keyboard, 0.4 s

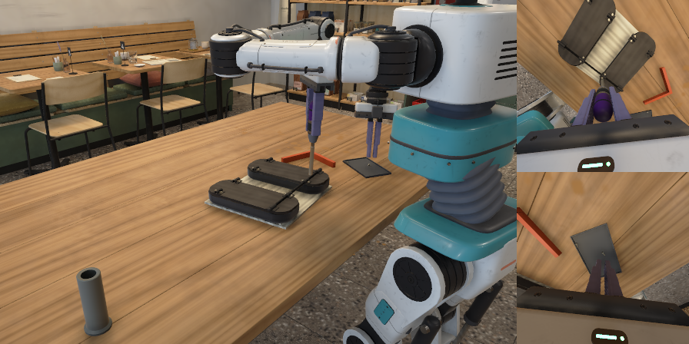R 378 512 1326, -3 98 -20, 99 0 -14, 8. L 150 360 1118, -1 100 0, -24 0 97, 32. Base. Camera 565, 0 40 92, 100 0 0

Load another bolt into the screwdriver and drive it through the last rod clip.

R> d4 f7 k1 q27 L> x32
